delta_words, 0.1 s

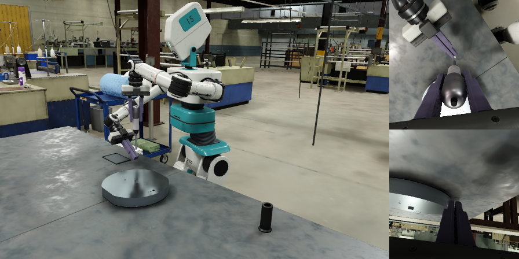R -288 571 1513, 60 57 -56, 68 0 73, 2. L -277 369 1497, -1 100 -1, 95 1 32, 36. Base. Camera 1409, 1 27 96, 100 -3 0

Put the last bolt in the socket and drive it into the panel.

R right 2 down 1 near 2 tipright 1 open 2 L up 2 away 2 tipaway 0 close 35 B500500500
